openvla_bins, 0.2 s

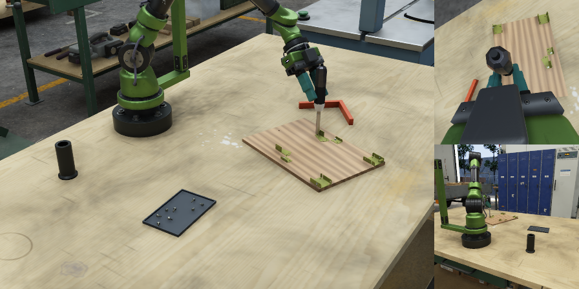R 264 -133 1512, 37 92 -13, -84 27 -47, 28. Camera 1503, -2 -88 -48

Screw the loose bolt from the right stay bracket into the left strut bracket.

128 128 128 128 128 128 0
